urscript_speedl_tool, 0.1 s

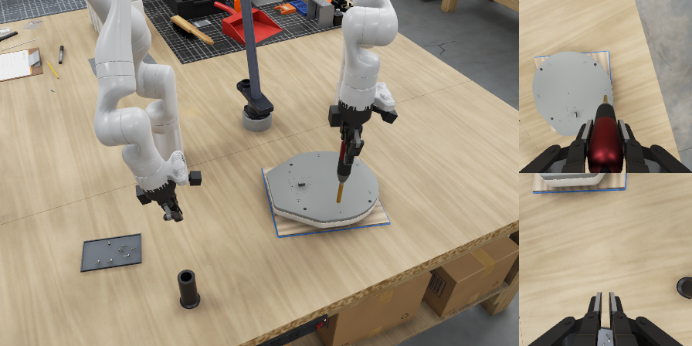R -204 859 803, 20 97 17, 23 13 -97, 10. L 208 726 875, -1 100 -1, 7 -1 -100, 34. Camera 1741, 0 67 74, 100 0 0

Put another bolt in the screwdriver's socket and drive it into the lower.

speedl(in_tool([-0.186, 0.016, 0.014, -0.10, -0.59, 0.29]), a=5) # right
rq_move(225) # right
speedl(in_tool([0.005, 0.002, 0.050, 0.00, 0.00, 0.00]), a=5) # left
rq_move(196) # left
